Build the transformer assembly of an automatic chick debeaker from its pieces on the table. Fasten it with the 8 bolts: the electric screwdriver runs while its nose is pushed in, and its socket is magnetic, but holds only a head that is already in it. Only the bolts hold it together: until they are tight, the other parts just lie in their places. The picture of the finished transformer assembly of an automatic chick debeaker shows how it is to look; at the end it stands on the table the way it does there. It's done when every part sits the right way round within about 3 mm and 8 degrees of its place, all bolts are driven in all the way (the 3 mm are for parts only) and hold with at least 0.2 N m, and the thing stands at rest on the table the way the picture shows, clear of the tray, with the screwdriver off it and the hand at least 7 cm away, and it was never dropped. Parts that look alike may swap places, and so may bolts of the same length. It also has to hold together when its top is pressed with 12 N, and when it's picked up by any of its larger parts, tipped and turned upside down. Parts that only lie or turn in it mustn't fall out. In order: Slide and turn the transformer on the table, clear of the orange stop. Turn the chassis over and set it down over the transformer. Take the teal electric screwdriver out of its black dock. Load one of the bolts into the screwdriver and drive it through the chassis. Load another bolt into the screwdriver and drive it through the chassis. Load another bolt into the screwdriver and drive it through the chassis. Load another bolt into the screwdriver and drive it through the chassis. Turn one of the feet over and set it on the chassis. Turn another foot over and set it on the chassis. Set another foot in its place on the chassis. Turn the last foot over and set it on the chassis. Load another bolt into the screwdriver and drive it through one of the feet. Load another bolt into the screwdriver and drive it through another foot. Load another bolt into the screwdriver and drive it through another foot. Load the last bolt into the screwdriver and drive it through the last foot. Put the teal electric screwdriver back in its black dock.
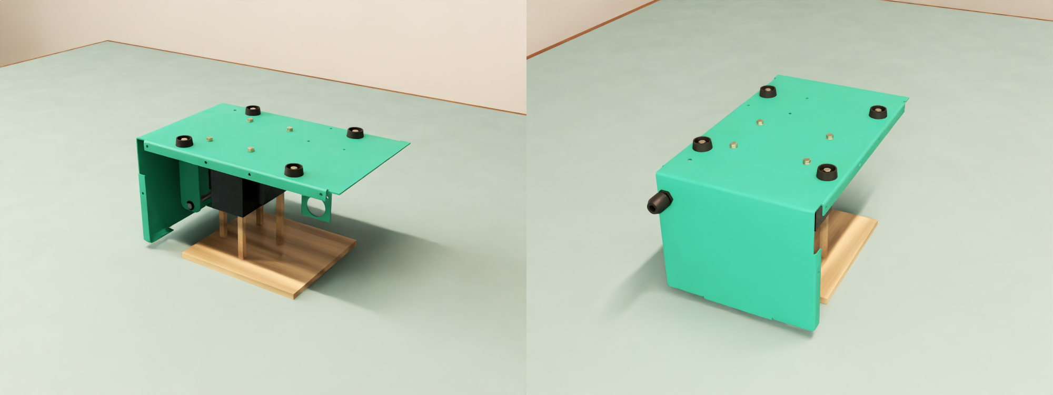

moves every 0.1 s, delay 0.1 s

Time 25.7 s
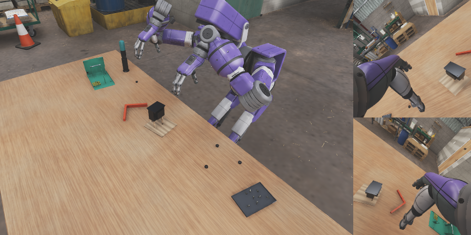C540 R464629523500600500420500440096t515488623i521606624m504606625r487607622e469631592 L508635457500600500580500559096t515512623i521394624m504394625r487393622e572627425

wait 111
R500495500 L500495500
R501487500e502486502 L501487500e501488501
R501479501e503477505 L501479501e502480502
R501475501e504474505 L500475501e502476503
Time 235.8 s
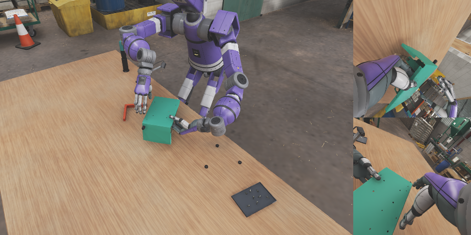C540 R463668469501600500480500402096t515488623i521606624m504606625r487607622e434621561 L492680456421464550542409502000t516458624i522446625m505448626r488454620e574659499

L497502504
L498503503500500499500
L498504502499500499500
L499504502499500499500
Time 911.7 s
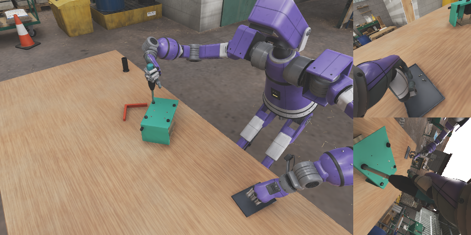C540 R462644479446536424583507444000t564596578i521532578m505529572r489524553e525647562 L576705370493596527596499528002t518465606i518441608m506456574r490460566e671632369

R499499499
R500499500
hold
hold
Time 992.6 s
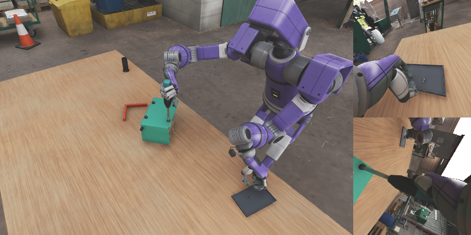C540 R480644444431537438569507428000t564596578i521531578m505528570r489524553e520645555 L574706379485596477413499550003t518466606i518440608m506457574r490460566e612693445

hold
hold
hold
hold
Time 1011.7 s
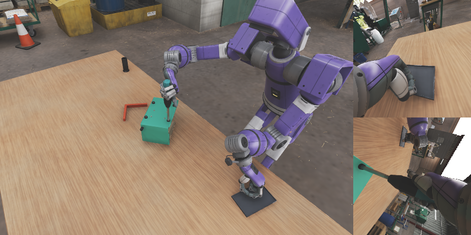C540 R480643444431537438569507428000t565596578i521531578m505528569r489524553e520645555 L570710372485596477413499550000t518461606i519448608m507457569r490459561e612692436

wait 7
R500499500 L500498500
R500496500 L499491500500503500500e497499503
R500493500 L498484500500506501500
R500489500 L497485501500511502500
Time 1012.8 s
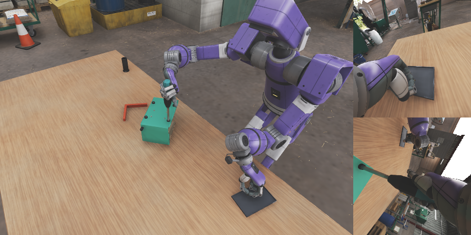C540 R480643444431537437569507428000t565596578i521531578m505528569r489524553e520645555 L569707372484596477415499553000t518461606i519448608m507457569r490459561e611692436

R500488500 L496489502500516502500e515505491
R500487500m500501493 L495492503500518503500e521507484
R500486499 L496494502500518503500e523506481
R499485498499499499500 L496494502500518503500e522504483
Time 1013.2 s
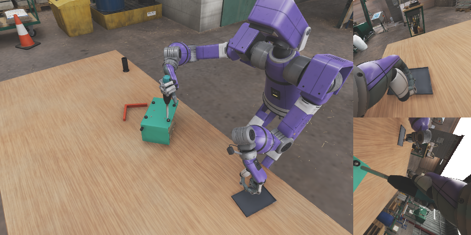C540 R480638444431536437569507428000t565596578i521531578m505528569r489524553e519644554 L567702373476595482430496571000t518461606i519448608m507457569r490459561e616694433

R499484497498499499500 L495494502500518503500
R499482497497499498500 L495494502500518503500e518503487
R500481496497499497500e496496494 L496494502501518503500
R500480495497499498500 L496494501501519503500
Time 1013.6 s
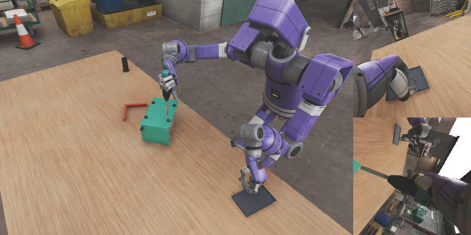C540 R479631443433535435570503429000t565596578i521531578m505528569r489524553e518643551 L564700374468594489452494588000t518461606i519448608m507457569r490459561e625695426

R499480494496499498500 L495494501500519503500
R499481494495499497500 L495494501500518503500
R499482494496499497500 L495494501500518504500e516500485
R499482494496499497500 L496494502500518504500e521498478
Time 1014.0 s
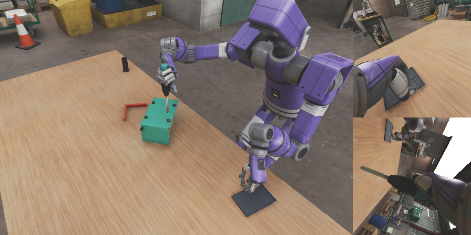C540 R479622440435532431571496430000t565596578i521531578m505528569r489524553e516642548 L562697375462593500478492597000t518461606i519448608m507457569r490459561e630696423

R500482494496498497500 L496494502500518503500
R499483493495498497500 L495494502500518503500
R499485492494499497500 L495494502501518503500
R498490490494498497500 L495494501501519503500
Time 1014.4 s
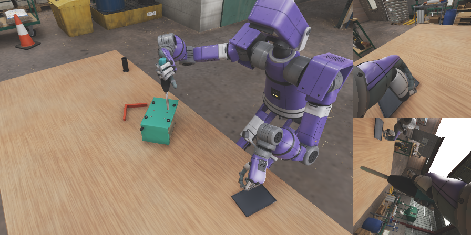C540 R478615437438529427573488433000t565596578i521531578m505528569r489524553e514642543 L560694377460591510506492599000t518461606i519448608m507457569r490459561e637695416

R498495489494498496500 L495494500500518503500
R497499489493498496500 L495495501500518504500
R497502489493498496500m501501493 L494494501500518504500
R498504489493498496500 L495494501500518503500
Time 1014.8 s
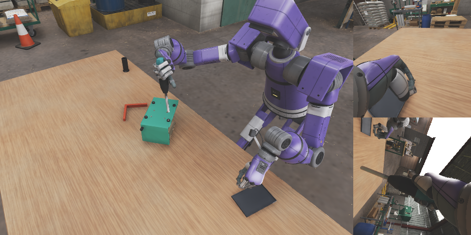C540 R477613432442525423574477437000t565596578i521531578m505528569r489524553e513645538 L557692378460589522534492594000t518461606i519448607m507457569r490459561e641693412

R498503489493498497500 L495494501500518503500
R498504488494498496500e502510489 L495494501500518503500
R498503487494498496500 L494495501500518503500
R497504488494498496500 L494494501500518503500
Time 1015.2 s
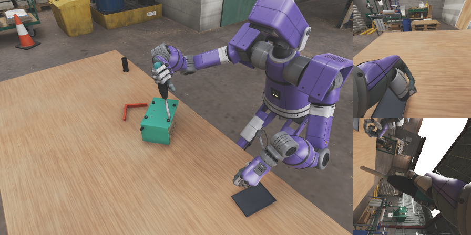C540 R476615426445519419574467442000t565596578i521531578m505527569r489524553e514651532 L555689379464588532559494581000t518461606i519448607m507457569r490459561e643691406

R498504489493498496500 L493494502501518503500
R498503489493498497500 L494494502501518503500
R497503489494498497500 L493493502501517504500
R498502490495499497500 L487491504503516505500
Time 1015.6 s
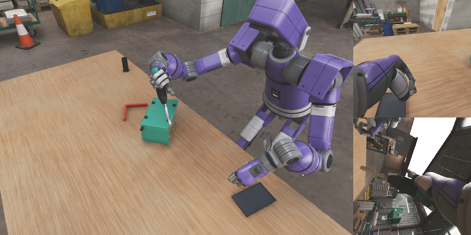C540 R475616421449513415574457449000t565596578i521531578m505527569r489524553e516656526 L552687380471586542579497561000t518461606i519448607m507457569r490459561e643687400

R498503492496499497500 L480489507506514507500
R498501496497499498500m500501493 L473486512510509509500
R500500499 L468484516514504509500
L464483516515500509500
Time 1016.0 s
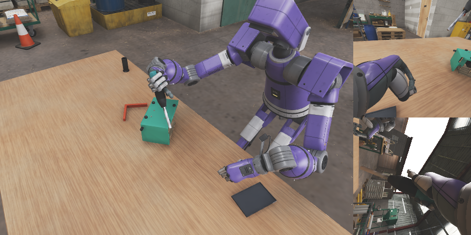C540 R474617418451509414574452453000t565596578i521531578m505527569r489524553e517660520 L542681384470577557589500546000t518461606i519448607m507457569r490459561e635685397

L464484515515498509500
R500499500501500499500 L463484516516498510500
L464486516516498509500e478500510
L465486516516498509500e487496501
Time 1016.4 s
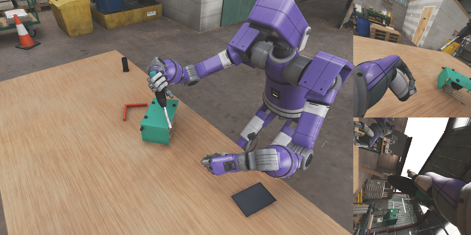C540 R474617418451509414574452453000t565596578i521531578m505527569r489524553e517660520 L526673392460556573588501547000t518461606i519448607m507457569r490459561e622685402

L466485514516498509500e489495498
L464485515516498509500e487494499
L463486517515498509500e487493498
L464486516515497509500e487492499
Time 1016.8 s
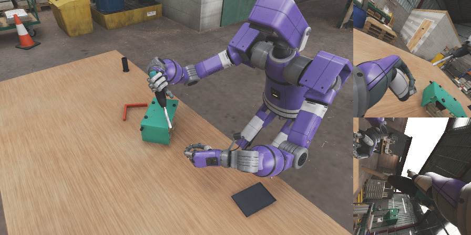C540 R474617418451510414574452452000t565596578i521531578m505527569r489524553e517660520 L510666400453532583587500549000t518461606i519448607m507457569r490459561e616683402

L467487514515497509500e485493501
L472488512512498507500e485494502
L478491510510498505500e487495503
L488495505506499503500
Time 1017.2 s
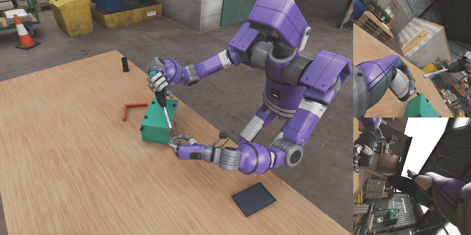C540 R474617418451510414574452452000t565596578i521531578m505527569r489524553e517660520 L496659406449509586586500551000t518461606i519448607m507457569r490459561e609679402

Rm500502492
hold
L501500500
hold
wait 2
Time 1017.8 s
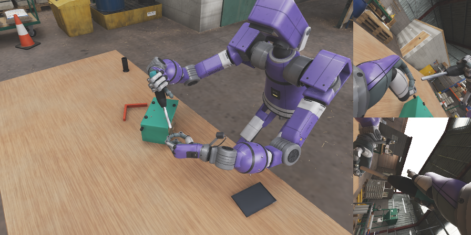C540 R474617418451510414574452453000t565596578i521531578m505527569r489524553e517660520 L494658407448505585586499552000t518461606i519448607m507457569r490459561e607678403

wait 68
Lt500498499i501503499
Lt500496498i501504498m500499498r500499498
Lm500500497
Lt500495498m500500497r500499497
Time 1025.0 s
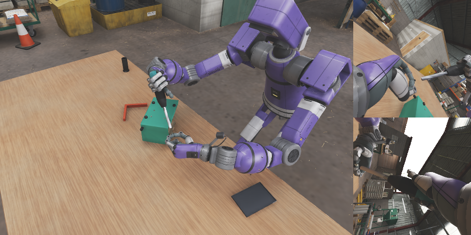C540 R474617418451510414574452453000t565596578i521531578m505527569r489524553e517660520 L494658407448505585586499552000t518461606i520449608m507456568r490459560e607678403

Lm500500497r500499497
hold
Lm500499498
hold
Lm500499499
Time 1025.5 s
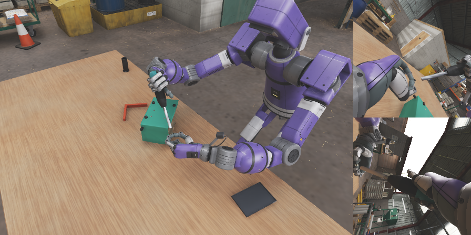C540 R474617418451510414574452453000t565596578i521531578m505527569r489524553e517660520 L494658407448505585586499552000t517461606i520449608m507455563r490457556e607678403

Lr500499499
hold
R501500499
R502503496
R504506492
R504507493
R502505497
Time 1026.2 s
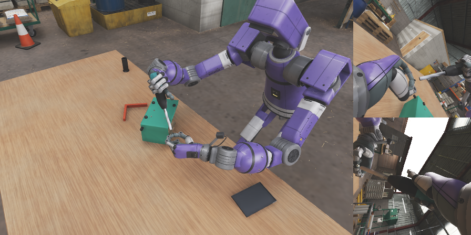C540 R475619416451510414574452453000t565596578i521531578m505527569r489524553e518661519 L494658407448505585586499552000t517461606i520449608m507455563r490456556e607678403

R501503499
Re499499502
R500501500
R500500500 L500499500
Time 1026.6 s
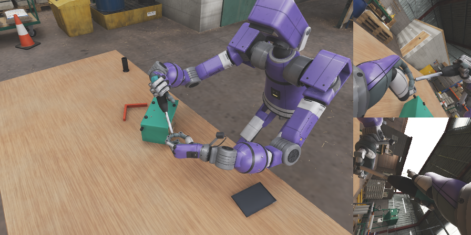C540 R476621415451510414574452453000t565596578i521531578m505527569r489524553e518662519 L494658407448505585586499552000t517461606i520449608m507455563r490456556e607678403

R501500499
R502499498
hold
R502499499501501500500
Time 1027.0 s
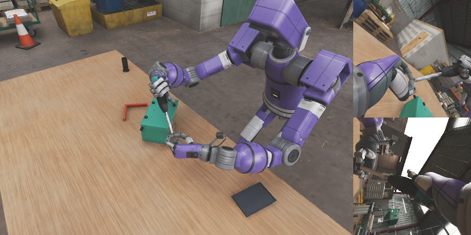C540 R476621415451510414574452453000t565596578i521531578m505527569r489524553e518661519 L494658407448505585586499552000t517461606i520449608m507455563r490456556e607678403

R503498496504503500500
R504497493508505500500
R503496492510508500500
R503497493511510499500 Lt502496497
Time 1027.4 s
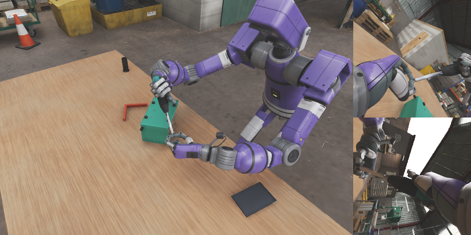C540 R477620413447515416572455447000t565596578i521531578m505527568r489524553e516658521 L494658407448505585586499552000t517461606i520448608m507455563r490456556e607678403

R503498494511512498500
R503498494511514498500
R502499495510516498500 Lt501495498
R501499497509517497500
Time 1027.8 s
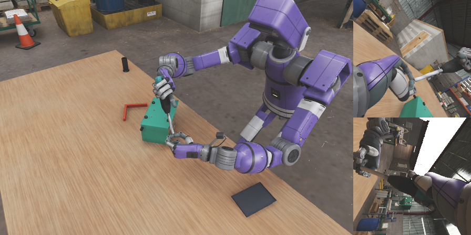C540 R477620411434529431560465428000t565596578i521531578m505527568r489524553e511647523 L494658407448505585586499552000t517461606i520448608m507455563r490456556e607678403

R500499498509517497500
R501499498509518497500
R502499499508518497500m501501493
R502499500507518497500 Lt501496498
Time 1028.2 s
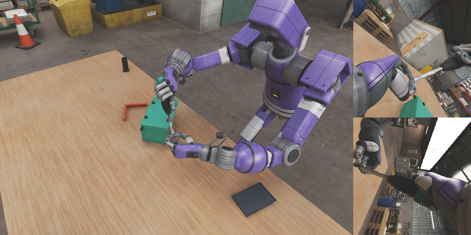C540 R477620410420539454538474411000t565596578i521531578m505527568r489524553e511645515 L494658407448505585586499552000t517460606i520448608m507455563r490456556e607678403

R501500503506518496500
R500501505504519495500
R500501505503518495500
R501501505503518495500
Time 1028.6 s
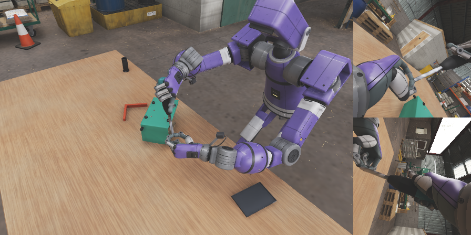C540 R477620412414546480512480403000t565596578i521531578m505527568r489524553e511643506 L494658407448505585586499552000t518461606i520448608m507455563r490456556e607678403

R501501506503518495500
R502501505503517495500
R501499504502511496500m500502493
hold
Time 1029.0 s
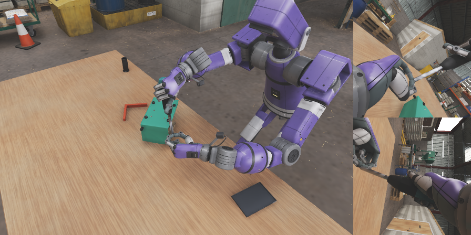C540 R477621416414551504486484402000t565596578i521531578m505527567r489524553e512641497 L494658407448505585586499552000t518461606i520448608m507455563r490456556e607678403

R501498501500501499500 Li501505497
R501499500
hold
hold
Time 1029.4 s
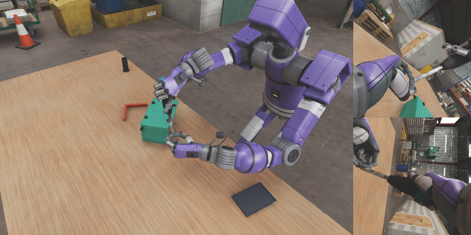C540 R477621416415552508482485403000t565596578i521531578m505527567r489524553e513640496 L494658407448505585586499552000t518461606i520449608m507455563r490456556e607678403

hold
hold
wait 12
R501498500
hold
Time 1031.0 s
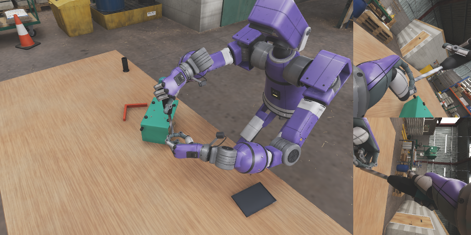C540 R477621416415552508482485403000t565596578i521531578m505527567r489524553e513640495 L494658407448505585586499552000t518461606i520449608m507455563r490456555e607678403

Lt501495497
R500498501499500498500
hold
R501499500
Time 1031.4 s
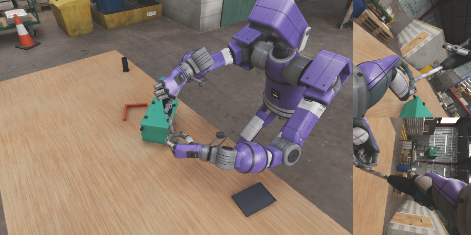C540 R477621416415552508482485403000t565596578i521531578m505527567r489524553e513640495 L494658407448505585586499552000t519461606i520449608m507455563r490456555e607678403

R501499500500500499500
hold
hold
hold
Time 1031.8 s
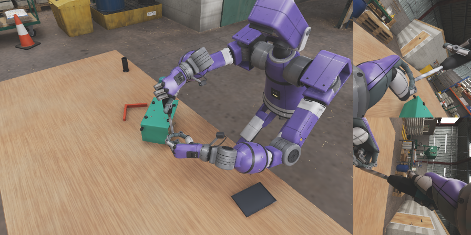C540 R477621416415552508482485403000t565596578i521531578m505527567r489524553e513640495 L494658407448505585586499552000t519461606i520449608m507455563r490456556e607678403

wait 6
L500501500t500497498i500503498
Lt500499500i500501500
Lt500501500i500499500
Lt500502500i500498500
R501499500 Lt500503500i500497500
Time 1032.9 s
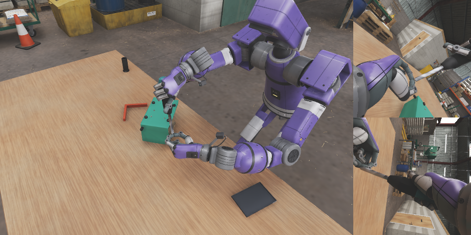C540 R477621416415552508482485403000t565596579i521531578m505527567r489524553e513640495 L494658407448505585586499552000t519461607i520449608m507455563r490456556e607678403

Lt500503500i500497500
Lt500504500i500496500
hold
Lt500501500i500496500m500501503r500501503
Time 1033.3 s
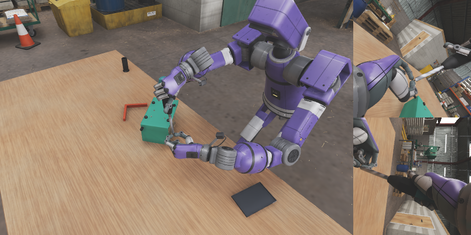C540 R477621416415553508482485403000t565596578i521531578m505527567r489524553e513640495 L494658407448505585586499552000t519465606i520445608m507455563r490456556e607678403

Lt499499500i499498500m500500506r500503506
Lm500500506r500503506
R500497500 Li498499500m500500506r500502507
R500493501 Lm499501505
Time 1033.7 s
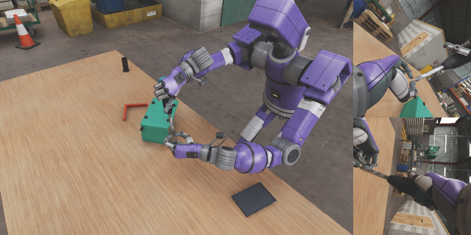C540 R477621416415553508482485403000t565596578i521531578m505527567r489524553e513640495 L494658407448505585586499552002t518465606i519442608m507455568r490459561e607678403

R499490502 Lm499501504
R499489503 L506500495499500500500r500500502e507498492
R499488504 L518500483496500498500m500500502
R500490507500497500500 L529498475493501496500t500501500i500499500
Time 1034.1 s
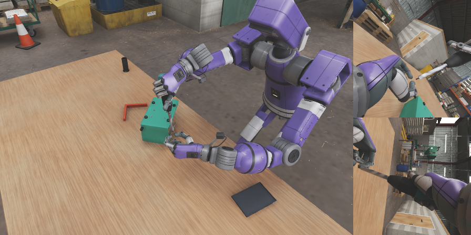C540 R476617417416553508482485403000t565596578i521531578m505527567r489524553e512638495 L495658406448506585586500552001t518465606i518441608m506457573r490460565e608678402

R504497515501491502500 L535495477490502493500
R507504523501485503500 L538491481487503491500t500502500i500499500
R508505527501483503500 L540490482485503490500i500499500
R508506528501483502500 L541491481484503490500t500502500i500498500
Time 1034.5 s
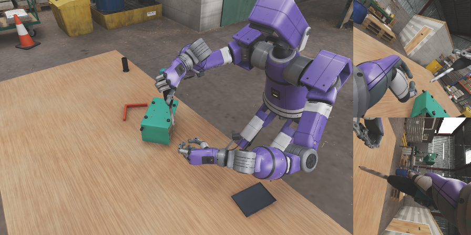C540 R478616422413550497494485401000t565596578i521531578m505527567r489524553e511640504 L509657396451523584587499550003t518466606i518440608m506456574r490460566e619675391

R509506527501483502500 L541491481485503490500
R508506526501482503500 L540490482485504490500t500502500
R507506526501482503500e505502552 L540489483485504490500
R507506526501483502500 L539490484485503490500t500502500i499498500
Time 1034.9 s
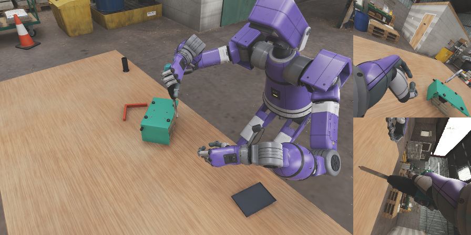C540 R482618433414545475521487403000t565596578i521531578m505527567r489524553e511644525 L527654387460549577588498547006t518468606i518438608m506456575r490460566e632667379

R507505526502483502500 L540491483485503490500
R507504526502482503500 L541493482485504490500t500502500i500498500
R507504527501482503500 L539493482485504490500i500499500
R506505528501483503500 L539492482485503490500t500502500i500498500
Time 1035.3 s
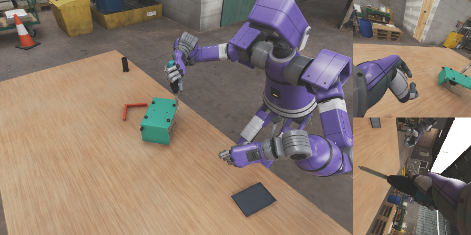C540 R485621444421542455546491411000t565596578i521531578m505527567r489524553e515643546 L545651379471570565589495544009t518470606i518436608m506456575r490460566e643657372

R506505527501483502500 L537492484486503490500
R505505526502483502500 L535493485487503491500t500502500
R505505526502483503500 L529494488489502492500
R506507526501482503500 L521496490491502494500
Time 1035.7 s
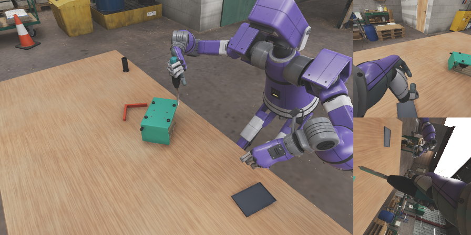C540 R489623455433538437567495426000t565596578i521531578m505527567r489524553e523638563 L561649371485586549590492542012t518472606i518434608m506456575r490460566e652648369

R506511527501482503500 L510498495
R506515528502483503500
R506520529502485502500 L500500500
R506523526501488501500
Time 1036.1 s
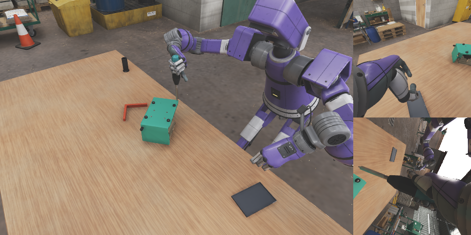C540 R492628466449536422584501446000t565596578i521531578m505527566r489524553e530640570 L567648368490590542590491542013t518473606i518434608m506456575r490460566e655645368

R505522523501490501500
R503516517502492501500
R502508508
hold
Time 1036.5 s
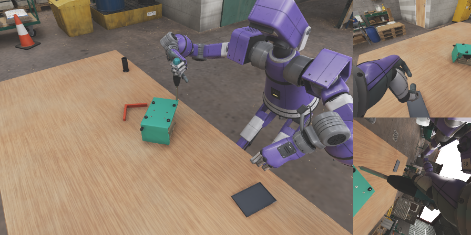C540 R495636475461535415591504459000t565596578i521531578m505527566r489524553e534650570 L567648368490590542591491541013t518473606i518434608m506456575r490460566e655645368

hold
hold
hold
R500499500501500500500
hold
